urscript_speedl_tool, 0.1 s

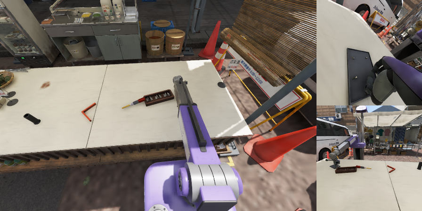R 215 884 657, -3 100 2, 45 3 -89, 0, tips 18 43 103, 20 54 102, 7 33 70, -8 29 64, -17 31 56. Base. Head -5 54. Camera 1653, 0 81 59, 100 0 0

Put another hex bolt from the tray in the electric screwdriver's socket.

speedl(in_tool([-0.025, -0.009, -0.021, 0.00, 0.00, 0.00]), a=5)
rq_move(253)
set_thumb([0.000, 0.000, 0.000])
set_index([0.000, 0.000, 0.000])
set_middle([0.000, 0.002, 0.011])
set_ring([-0.009, 0.001, 0.008])
set_little([-0.004, 0.000, 0.011])
set_base([0.000, 0.000, 0.00])
set_head([0.00, 0.00])
